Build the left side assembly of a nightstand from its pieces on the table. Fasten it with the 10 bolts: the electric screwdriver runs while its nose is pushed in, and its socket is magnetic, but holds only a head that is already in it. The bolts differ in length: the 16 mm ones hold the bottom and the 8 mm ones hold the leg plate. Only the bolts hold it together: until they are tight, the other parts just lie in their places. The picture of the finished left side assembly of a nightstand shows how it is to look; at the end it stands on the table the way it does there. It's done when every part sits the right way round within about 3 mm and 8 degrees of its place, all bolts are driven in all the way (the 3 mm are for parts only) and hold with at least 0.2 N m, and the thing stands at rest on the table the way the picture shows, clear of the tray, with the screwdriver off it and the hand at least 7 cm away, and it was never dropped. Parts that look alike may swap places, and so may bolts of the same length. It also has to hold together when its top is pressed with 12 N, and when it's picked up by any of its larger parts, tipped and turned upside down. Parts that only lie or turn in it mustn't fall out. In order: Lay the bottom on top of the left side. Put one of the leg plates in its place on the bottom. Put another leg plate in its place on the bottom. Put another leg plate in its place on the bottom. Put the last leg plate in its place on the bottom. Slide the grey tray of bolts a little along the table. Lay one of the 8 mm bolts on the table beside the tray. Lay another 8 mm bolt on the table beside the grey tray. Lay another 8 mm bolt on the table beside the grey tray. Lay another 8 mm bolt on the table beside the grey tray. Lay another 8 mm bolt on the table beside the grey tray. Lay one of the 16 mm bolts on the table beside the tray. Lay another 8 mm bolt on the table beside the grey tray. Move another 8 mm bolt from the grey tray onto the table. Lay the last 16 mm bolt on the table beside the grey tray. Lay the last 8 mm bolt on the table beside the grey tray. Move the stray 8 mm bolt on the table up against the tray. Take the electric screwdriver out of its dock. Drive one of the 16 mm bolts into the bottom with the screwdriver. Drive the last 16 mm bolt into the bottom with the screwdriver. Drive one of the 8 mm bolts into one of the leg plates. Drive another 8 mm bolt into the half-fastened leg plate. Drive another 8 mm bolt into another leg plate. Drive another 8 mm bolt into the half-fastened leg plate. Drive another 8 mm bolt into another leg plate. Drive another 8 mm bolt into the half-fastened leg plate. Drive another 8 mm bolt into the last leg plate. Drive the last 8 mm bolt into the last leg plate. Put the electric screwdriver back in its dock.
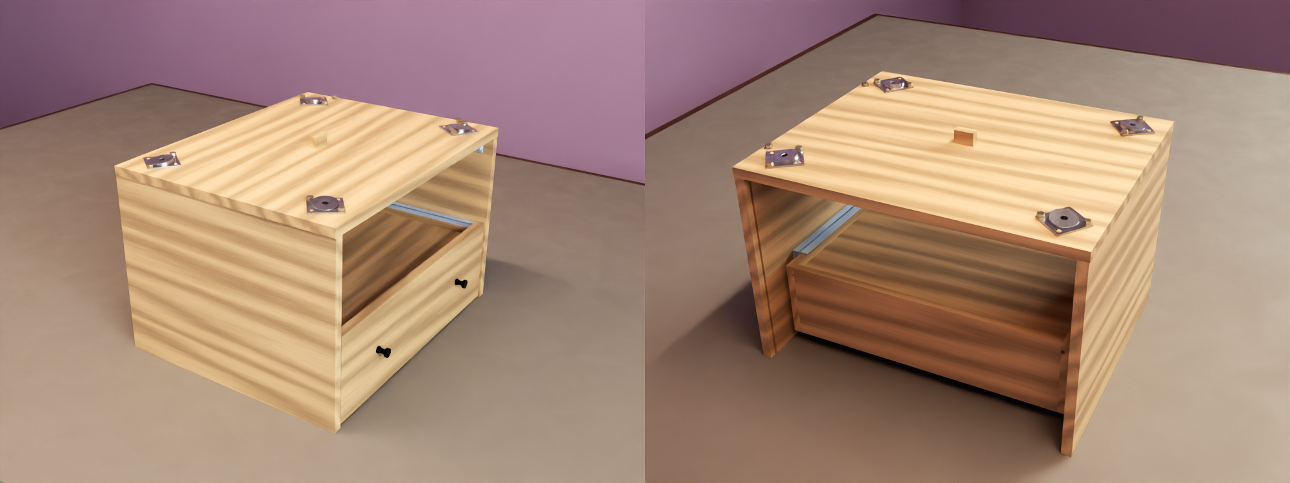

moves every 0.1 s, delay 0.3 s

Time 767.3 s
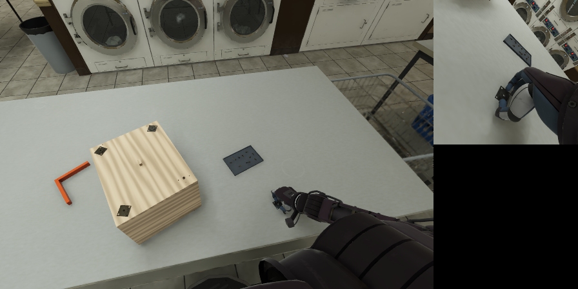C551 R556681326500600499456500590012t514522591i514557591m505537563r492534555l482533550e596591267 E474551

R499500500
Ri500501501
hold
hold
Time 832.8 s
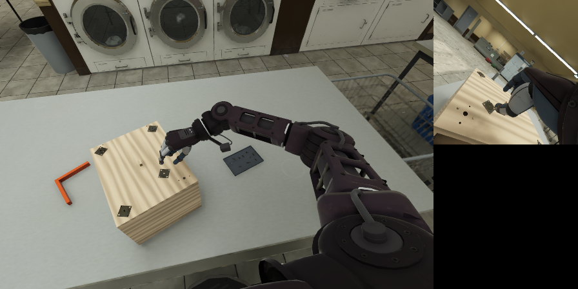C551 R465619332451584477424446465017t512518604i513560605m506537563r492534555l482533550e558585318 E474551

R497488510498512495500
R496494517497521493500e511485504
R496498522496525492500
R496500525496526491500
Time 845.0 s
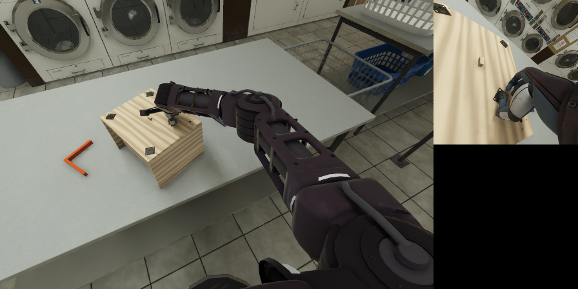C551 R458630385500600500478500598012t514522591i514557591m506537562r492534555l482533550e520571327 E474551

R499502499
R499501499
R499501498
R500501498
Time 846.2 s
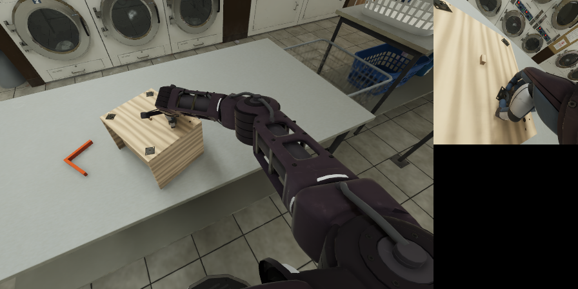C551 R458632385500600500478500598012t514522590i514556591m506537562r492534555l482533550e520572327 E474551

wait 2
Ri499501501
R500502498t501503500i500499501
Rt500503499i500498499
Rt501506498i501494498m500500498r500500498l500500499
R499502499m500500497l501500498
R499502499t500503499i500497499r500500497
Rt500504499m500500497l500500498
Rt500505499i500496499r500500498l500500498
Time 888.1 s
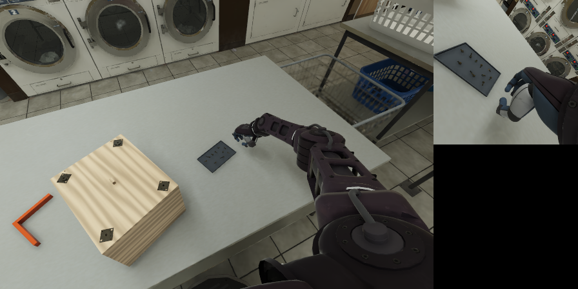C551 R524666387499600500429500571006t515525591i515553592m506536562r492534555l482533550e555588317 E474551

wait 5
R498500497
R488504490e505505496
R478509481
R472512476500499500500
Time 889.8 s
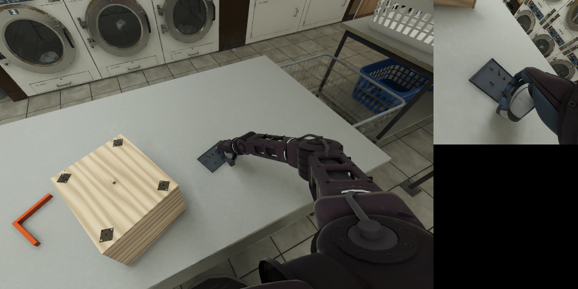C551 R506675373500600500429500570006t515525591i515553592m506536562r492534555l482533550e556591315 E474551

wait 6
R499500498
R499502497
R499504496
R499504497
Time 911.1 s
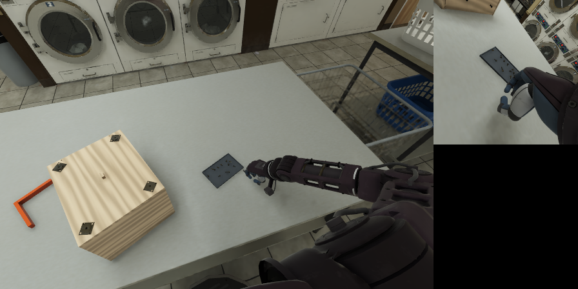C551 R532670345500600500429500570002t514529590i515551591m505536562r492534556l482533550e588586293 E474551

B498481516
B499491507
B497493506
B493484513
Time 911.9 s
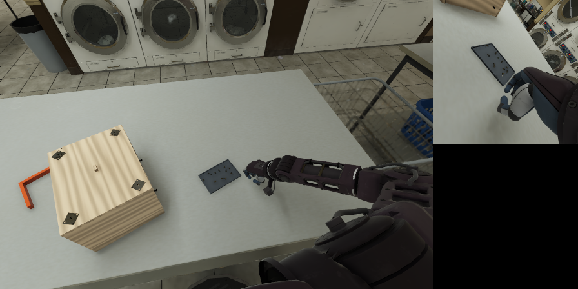C551 R533669345500600500429500570002t514529590i515551591m505536562r492534556l482533550e591586293 E474551

R498499499 B481450542
B482452540
B484457536
B487465530
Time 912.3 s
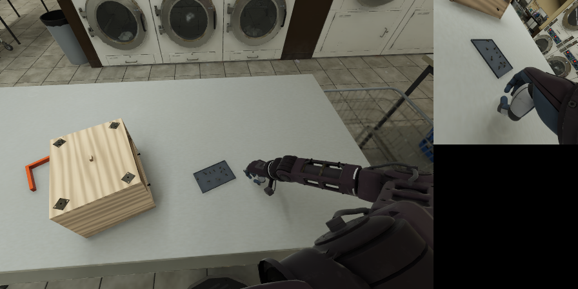C551 R532670345500600500429500570002t514529590i515551591m505536562r492534556l482533550e589586293 E474551

B490476521
B495488510
hold
hold
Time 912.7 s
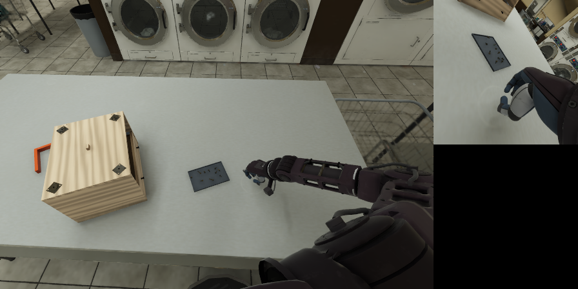C551 R531669345500600500429500570002t514529590i515551591m505536562r492534556l482533550e588586292 E474551

hold
hold
hold
hold
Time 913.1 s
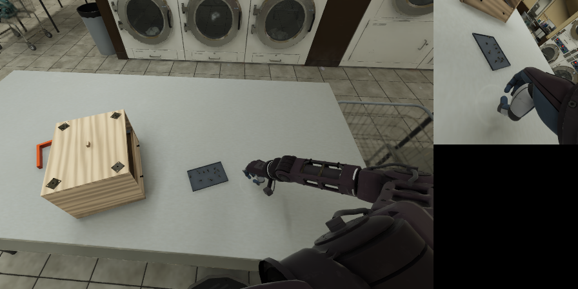C551 R532669345500600500429500570002t514529590i515551591m505536562r492534556l482533550e589587292 E474551

hold
hold
hold
hold
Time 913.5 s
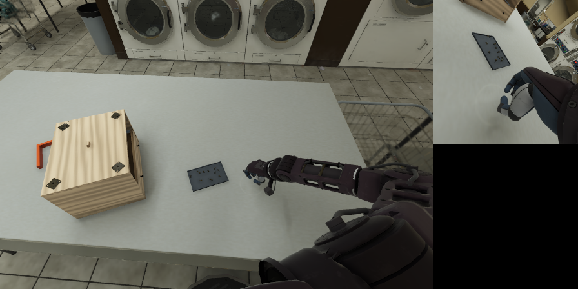C551 R532669345500600500429500570002t514529590i515551591m505536562r492534556l482533550e589586293 E474551

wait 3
R499499499
hold
Re505503501
R499499500e507506501
hold
Re507504501
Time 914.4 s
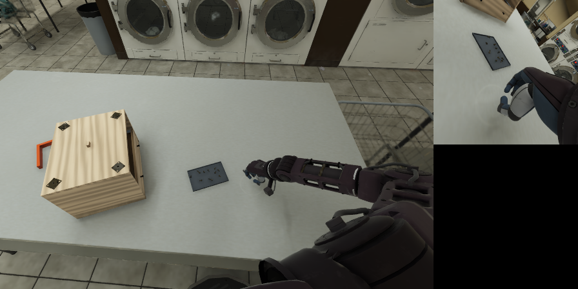C551 R532669345500600500429500570002t514529590i515551591m505536562r492534556l482533550e589586292 E474551

Re508506501
Re509507502
Re508506502
hold
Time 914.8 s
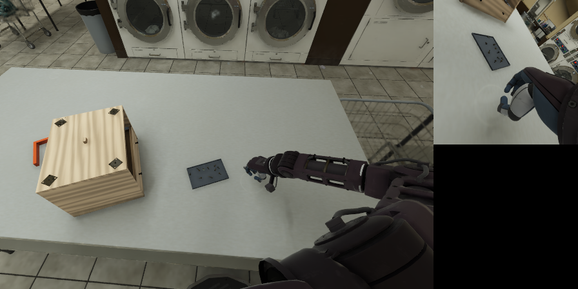C551 R532663345500600500429500570002t514529590i515551591m505536562r492534556l482533550e591583293 E474551

Re507505502
Re507506502
Re508507503
Re507505503
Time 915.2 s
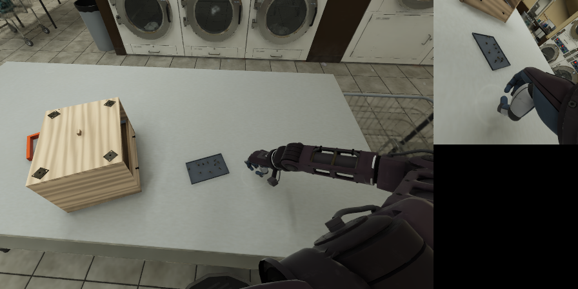C551 R532654345500600500429500570002t514529590i515551591m505536562r492534556l482533550e594576293 E474551

Re506505502
hold
R500500499e504504501
hold
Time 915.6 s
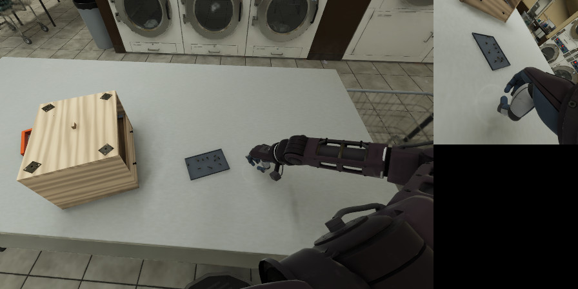C551 R532646345500600500429500570002t514529590i515551591m505536562r492534556l482533550e596570294 E474551

R499501499
R499500500
Re503503501
hold
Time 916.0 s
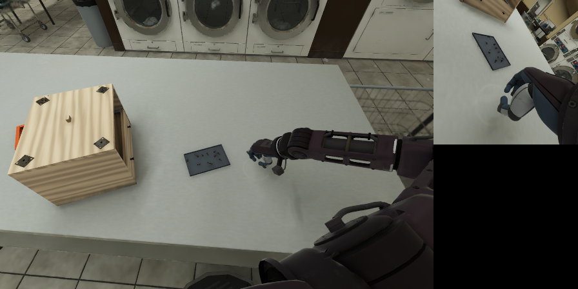C551 R532640345500600500429500570002t514529590i515551591m505536562r492534556l482533550e598566294 E474551

hold
hold
hold
hold
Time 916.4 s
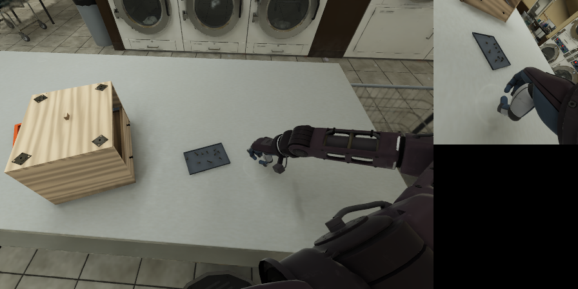C551 R532637345500600500429500570002t514529590i515551591m505536562r492534556l482533550e598564294 E474551

hold
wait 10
R491499506500499500500
R477498517500497500500
R467498524500495500500
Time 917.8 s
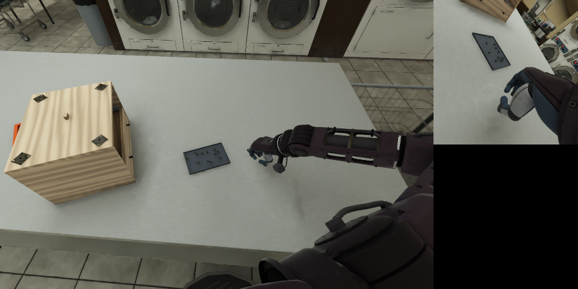C551 R532637345500600500429500570002t514529590i515551591m505536562r492534556l482533550e598564294 E474551

R464496526500495500500
R465495526500495500500
R465496526500495500500
R464497525501495500500
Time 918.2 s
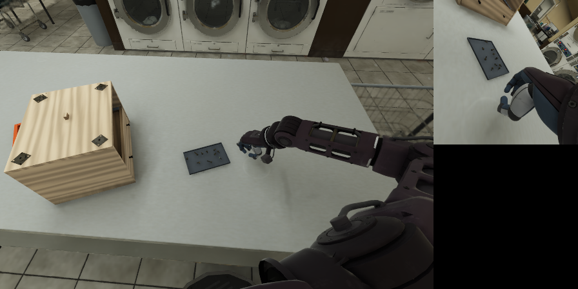C551 R523637352500600499426500567002t514529590i515551591m505536562r492534556l482533550e593573297 E474551

R464497525501495500500
R465496525501495500500
R465496524500495500500
R474496518500496500500
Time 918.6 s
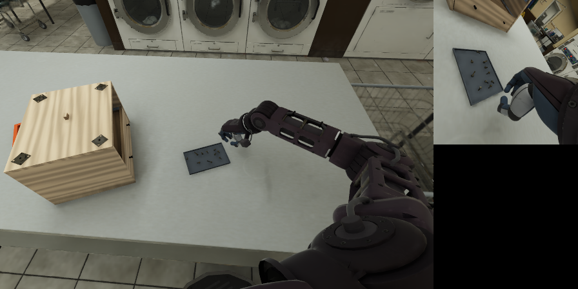C551 R508635363500600499421500561002t514529590i515551591m505536562r492534556l482533550e579584306 E474551

R488497508501498500500
hold
R500499498
hold
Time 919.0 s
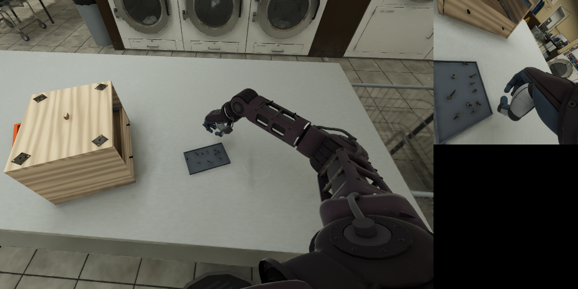C551 R496634372500600499417501556002t514529590i515551591m505536562r492534556l482533550e564588314 E474551

hold
hold
hold
hold
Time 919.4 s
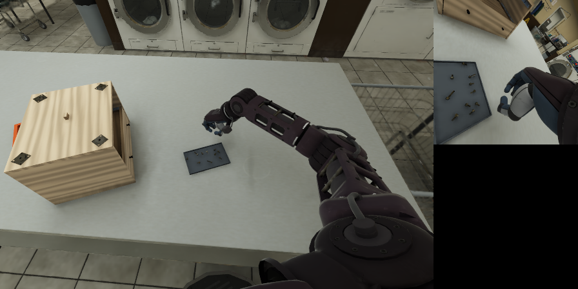C551 R496634372500600500417500556002t514529590i515551591m505536562r492534556l482533550e563588314 E474551

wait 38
Re503492503
Re506483507
Re507478509
Re505478509
Re504478509
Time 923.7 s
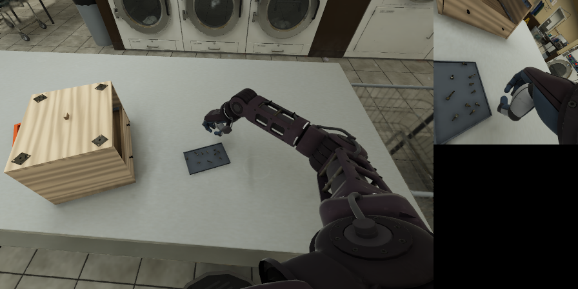C551 R496634372500600500417500556002t514529590i515551591m505536562r492534556l482533550e563587314 E474551

Re503478509
Re501479508
Re500479508
Re498479508
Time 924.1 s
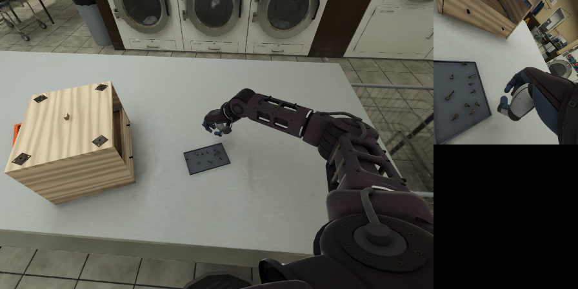C551 R496634372500600500417500556002t514529590i515551591m505536562r492534556l482533550e566578318 E474551

Re497480507
Re496480507
Re495480507
Re494481507
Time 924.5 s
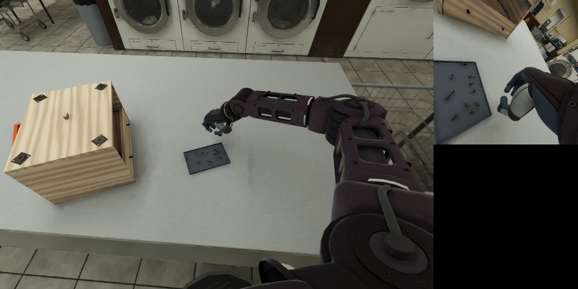C551 R496634372500600500417500556002t514529590i515551591m505536562r492534556l482533550e566568322 E474551

hold
R500500499
hold
hold
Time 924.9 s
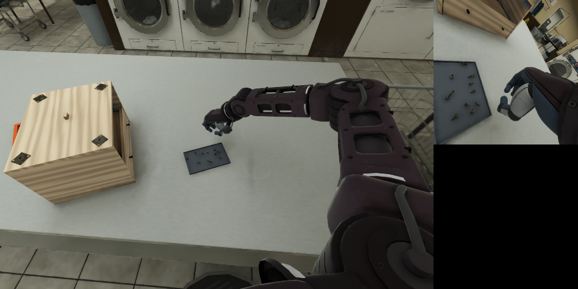C551 R496634372499600500417500556002t514529590i515551591m505536562r492534556l482533550e563560325 E474551

R499499499
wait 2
R499500497500502500500
R496504489500510499500
R493508482500518499500
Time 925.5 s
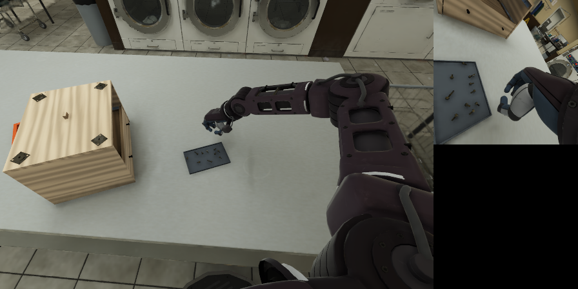C551 R496633372500600500417500556002t514529590i515551591m505536562r492534556l482533550e563559325 E474551

R490509478500523500500
R489510477500526500500
R488510476501529500500
R487510475501529501500
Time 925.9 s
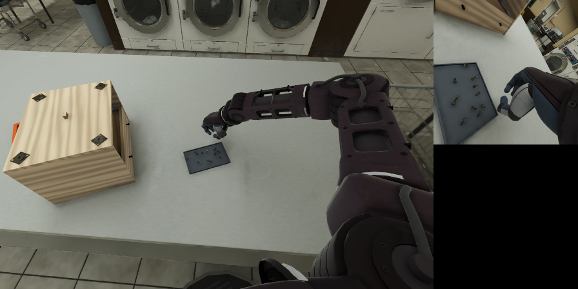C551 R495635369500600499425501566002t514529590i515551591m505536562r492534556l482533550e564559324 E474551

R487510475501529501500
R487510476500528500500e477519501
R489511480500523500500
R491512486500516500500
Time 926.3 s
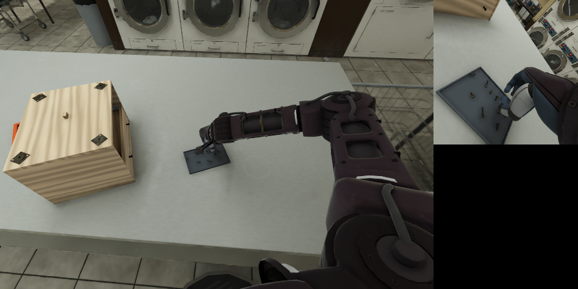C551 R490639359500600500456500590002t514529590i515551591m505536562r492534556l482533550e561569323 E474551

R494510492500509499500
hold
hold
hold
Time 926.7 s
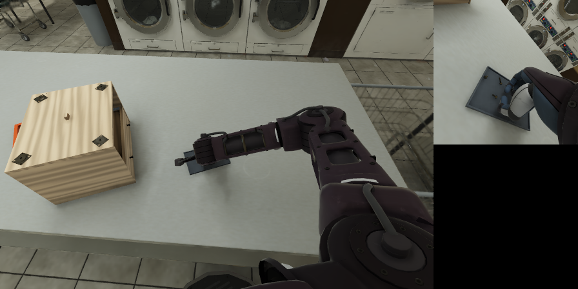C551 R485645351499600500488500599002t514529590i515551591m505536562r492534556l482533550e553577323 E474551

hold
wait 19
R499500499500502500500
R497501498500507500500
R495502498501509500500e489502502
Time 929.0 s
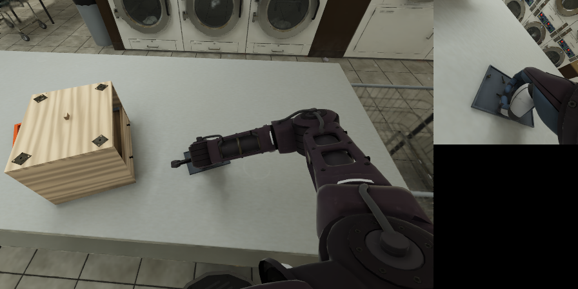C551 R485646351500600500491500600002t514529590i515551591m505536562r492534556l482533550e551578323 E474551

R495502497501509500500
R497502498500507500500e491498503
R499502498
R500502499e497495503
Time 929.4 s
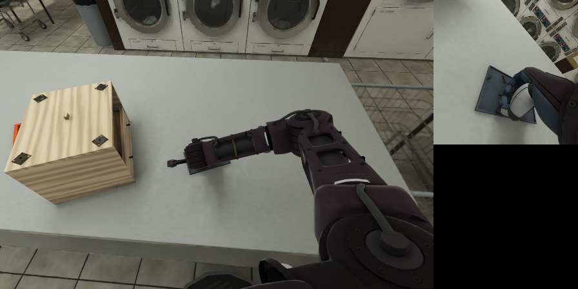C551 R484647351499600501500499600002t514529590i515551591m505536562r492534556l482533550e549579324 E474551

R499503499
R499502499e496495502
R499502498
R499502498e498496502
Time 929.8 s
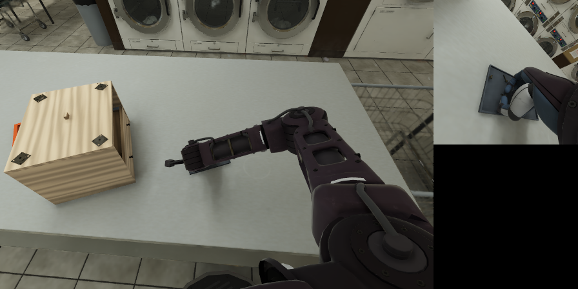C551 R483648350499600500505500600002t514529590i515551591m505536562r492534556l482533550e546578325 E474551

R500502499
R500499499
Ri499500501
hold
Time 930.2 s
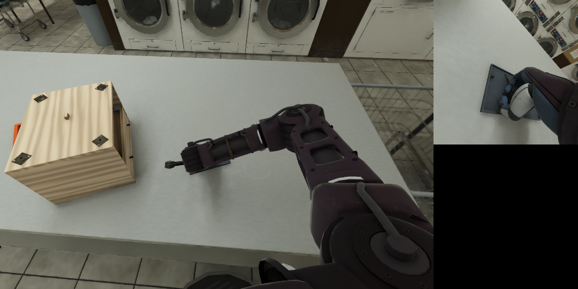C551 R483649350499600500505500600002t514529590i515551591m505536562r492534556l482533550e545577325 E474551

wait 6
R500501500
Rt500505500i500495500
R500500499
Ri500495500
Rt500503500i500496500
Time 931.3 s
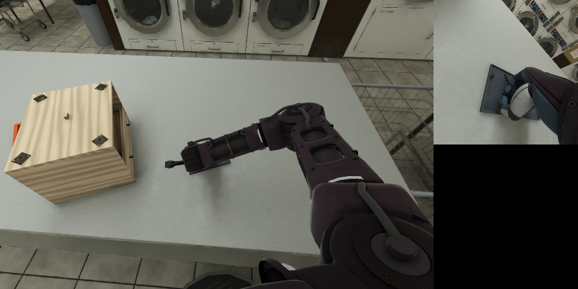C551 R483649350499600500505500600002t514529590i515550591m505536562r492534556l482533550e545576326 E474551

Rt500503500i500496500
Rt500499500i500500501
Rt501501498i501498498m500500499r500500499l500500499
Rt501502498i501497498m500500498r500500497l500500498
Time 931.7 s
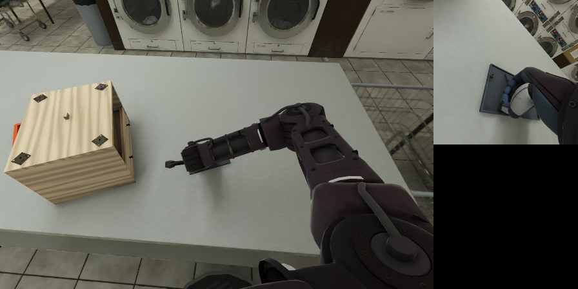C551 R483649350499600500505500600000t514533590i516545591m505536562r492534556l482533550e545576326 E474551

Rt500503498m500500497
Rt500503499i500497499r500500497l501500498
Rm500500497l501500498
Rr500500498
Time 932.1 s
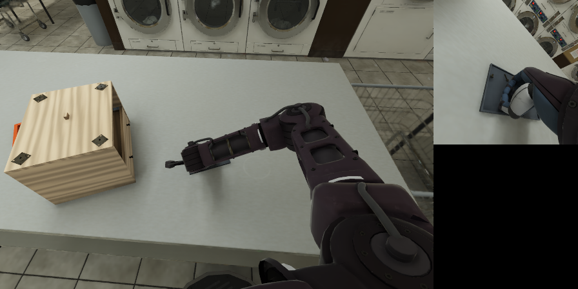C551 R483649350499600500505500600000t515533590i516544591m505536561r492534554l482533549e545576326 E474551

Rm500500498l500500498
Rm500501498r500501498e512531483
hold
R503498500501501500500l500501499
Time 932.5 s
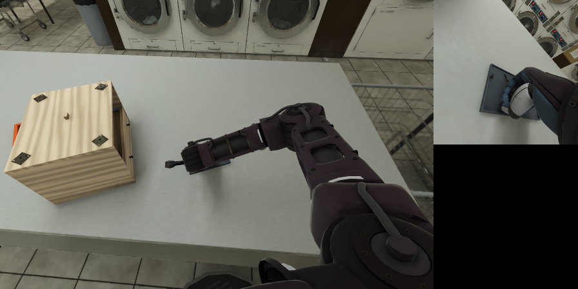C551 R483649350499600500505500600000t515533590i516544591m505536557r492534551l483533547e545576326 E474551

R500495501r499501499e500493504
R500493500
R501493499e501488505
R504493499
